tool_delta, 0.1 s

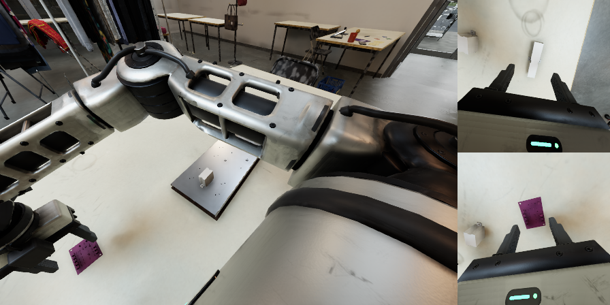R -331 375 74, 0 100 0, 65 0 76, 60. L -573 329 -106, 0 100 0, -89 0 -45, 75. Base. Head -43 46. Camera 423, 0 72 69, 100 0 0

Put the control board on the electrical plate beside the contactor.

R500500519500500500500 E500500
